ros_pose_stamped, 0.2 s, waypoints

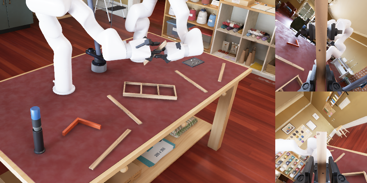R 474 -49 321, 43 90 1, 64 -30 -71, 34. L 442 20 260, -43 -90 -1, -64 30 71, 20. Camera 1329 -1255 915, -53 68 -51, 76 65 8
right_pose: {position: {x: 0.4743, y: -0.0488, z: 0.3207}, orientation: {x: -0.695, y: -0.119, z: -0.407, w: 0.581}}
right_gripper: {position: 0.0339}
left_pose: {position: {x: 0.4422, y: 0.0205, z: 0.2595}, orientation: {x: 0.579, y: -0.412, z: 0.119, w: 0.693}}
left_gripper: {position: 0.0200}

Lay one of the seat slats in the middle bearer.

right_pose: {position: {x: 0.4733, y: -0.0530, z: 0.3207}, orientation: {x: -0.695, y: -0.118, z: -0.407, w: 0.580}}
left_pose: {position: {x: 0.4421, y: 0.0205, z: 0.2597}, orientation: {x: 0.579, y: -0.412, z: 0.119, w: 0.693}}
left_gripper: {position: 0.0158}
